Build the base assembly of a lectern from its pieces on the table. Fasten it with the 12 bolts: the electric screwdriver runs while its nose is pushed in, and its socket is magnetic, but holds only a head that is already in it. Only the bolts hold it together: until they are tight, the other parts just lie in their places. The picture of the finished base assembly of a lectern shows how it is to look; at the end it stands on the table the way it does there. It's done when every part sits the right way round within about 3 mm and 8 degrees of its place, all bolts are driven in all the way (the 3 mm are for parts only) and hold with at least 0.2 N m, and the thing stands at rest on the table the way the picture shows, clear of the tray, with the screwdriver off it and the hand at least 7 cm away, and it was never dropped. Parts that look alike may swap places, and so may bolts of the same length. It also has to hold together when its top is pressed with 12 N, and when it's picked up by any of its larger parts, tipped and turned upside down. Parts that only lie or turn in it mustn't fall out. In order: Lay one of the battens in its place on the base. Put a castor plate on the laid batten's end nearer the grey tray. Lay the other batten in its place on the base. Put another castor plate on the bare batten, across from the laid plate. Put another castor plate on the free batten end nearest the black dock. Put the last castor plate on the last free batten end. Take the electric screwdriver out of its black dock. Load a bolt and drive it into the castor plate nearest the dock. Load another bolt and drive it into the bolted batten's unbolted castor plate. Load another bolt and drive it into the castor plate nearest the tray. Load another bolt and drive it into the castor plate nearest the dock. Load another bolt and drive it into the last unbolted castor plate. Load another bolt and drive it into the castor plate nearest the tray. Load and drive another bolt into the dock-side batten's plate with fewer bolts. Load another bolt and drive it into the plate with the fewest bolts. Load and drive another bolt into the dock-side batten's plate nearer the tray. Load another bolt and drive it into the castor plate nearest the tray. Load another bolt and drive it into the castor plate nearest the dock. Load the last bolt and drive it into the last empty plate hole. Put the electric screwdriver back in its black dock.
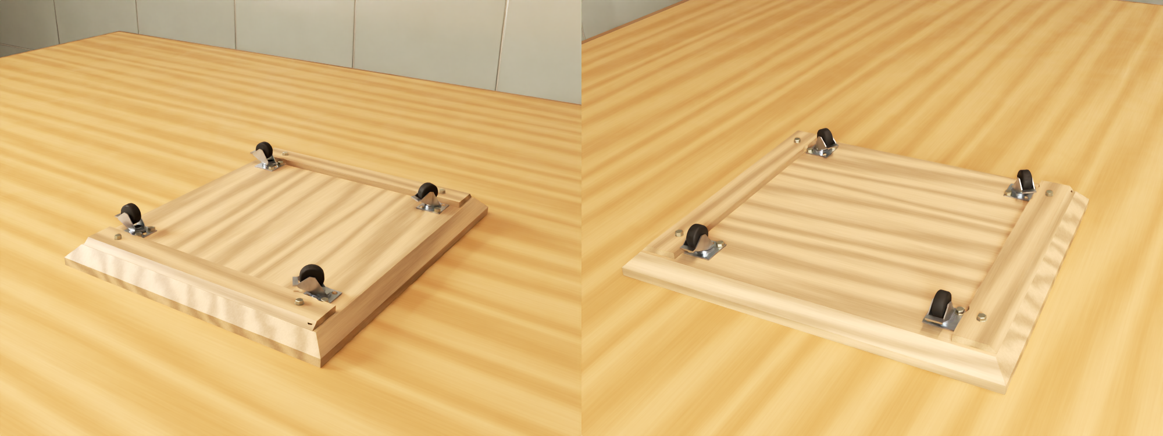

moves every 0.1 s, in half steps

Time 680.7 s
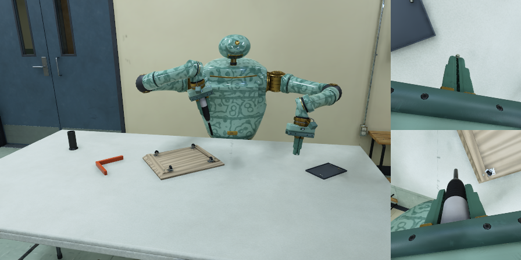C517 R512590600528595512407530480031e436558626 L605627557484597484402486511001e666572615

R561488429504502461500 L409488550472578519500
R560492430501504462500 L408492553469576520500
R558494434500508466500 L407496555469576520500
R552498445500508470500 L406494557468574522500
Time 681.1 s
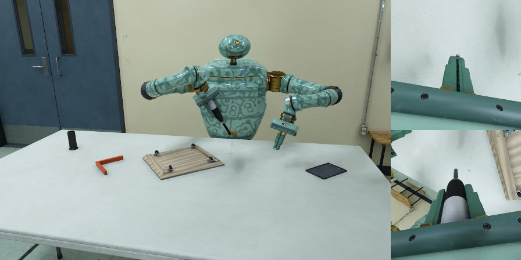C517 R525588585553584514418554483031e443565620 L585625567461589479426483565001e667576618

R546502455500506477500 L404492558466572524500
R536508471497504484500 L413488551468564524500
R525508484497504490500 L424486544473554522500
R513506494 L440488535479542518500
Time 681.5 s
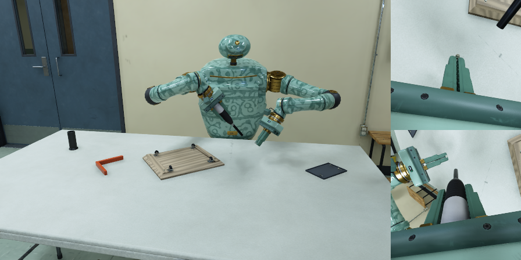C517 R533589578563577512424564486031e447571617 L568623576441579482462493592001e666581617

R506504500 L456490526484530513500e491506495
R504500501 L477492515490518509500
L491496507
hold
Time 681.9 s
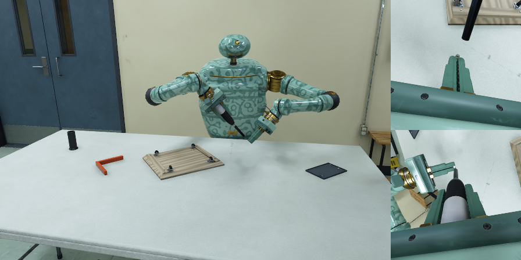C517 R534590578564576512425565486031e448571617 L560621581431572487481501598001e665582617

L499498502500500500500
L499498502
hold
hold
hold
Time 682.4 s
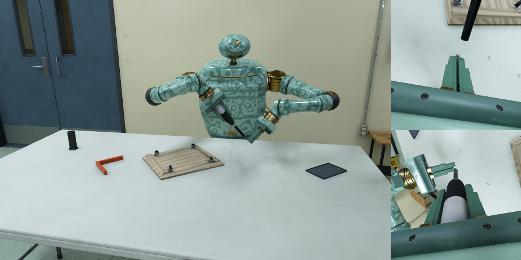C517 R534590578564576512425565486031e448571617 L560621581431572487481500598001e664582616

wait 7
R502498501
R506500500
R509502499
R509504499
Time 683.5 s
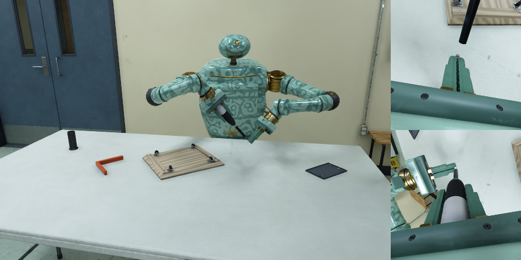C517 R536591577564576512425565486031e449571616 L560621581431572487481500598001e664582616

R508504501
R508504503
R508506503
R508506503
